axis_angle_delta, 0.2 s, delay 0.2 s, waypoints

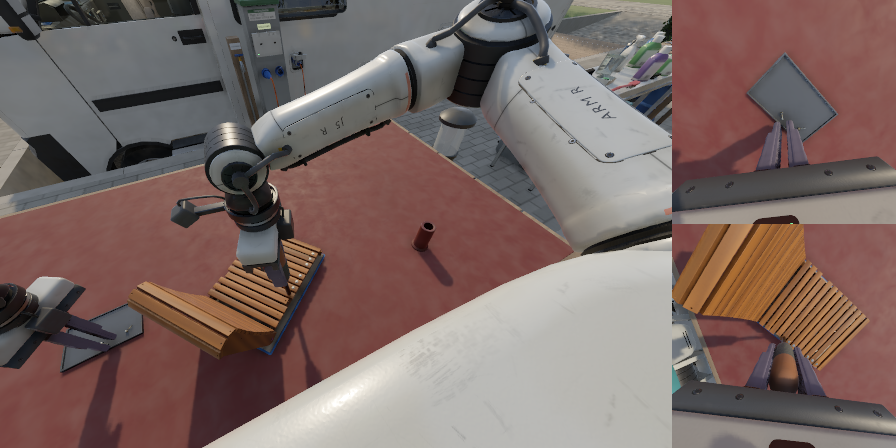R 383 -24 149, 0 0 -100, 95 -30 0, 33. L 453 362 32, -3 -4 -100, 87 -49 0, 10. Base. Head -25 50. Camera 139 -33 554, 58 -27 -77, -42 -91 0

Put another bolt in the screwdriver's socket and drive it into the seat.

right position: 0.0 0.0 -0.3; rotation: -0.42 0.04 0.91 1.0; gripper: 0.0
left position: 0.1 -0.1 0.1; rotation: -0.64 0.01 -0.77 0.5
base: 0.0 0.0 0.0
